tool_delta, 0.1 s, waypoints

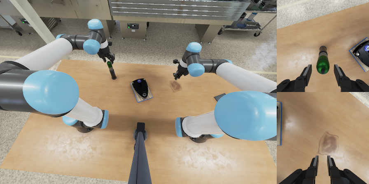R 318 694 519, -1 100 1, 88 0 48, 22. L -238 621 621, 1 100 3, 94 0 -34, 55. Camera 846, 0 88 48, 100 0 0

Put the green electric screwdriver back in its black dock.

R500499500500501500500 L501501462499499500500
